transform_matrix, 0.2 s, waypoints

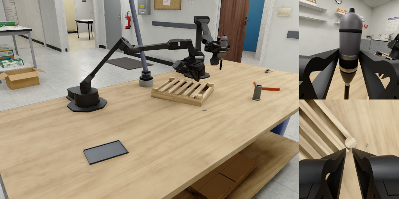R 446 -10 149, 10 28 -96, 96 -27 2, 12. L 453 193 298, 82 -56 11, -57 -82 0, 35. Camera 1199 -961 512, -71 59 -37, 64 77 0
right matrix: 0.249 0.964 0.098 0.446 0.923 -0.267 0.277 -0.010 0.293 0.021 -0.956 0.149; gripper: 0.012
left matrix: -0.093 -0.567 0.818 0.453 0.065 -0.824 -0.563 0.193 0.993 0.001 0.114 0.298; gripper: 0.035

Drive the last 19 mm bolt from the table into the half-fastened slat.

right matrix: 0.357 0.924 0.136 0.469 0.881 -0.382 0.280 -0.014 0.311 0.020 -0.950 0.129
left matrix: -0.092 -0.568 0.818 0.454 0.066 -0.823 -0.564 0.193 0.994 0.002 0.113 0.298; gripper: 0.025
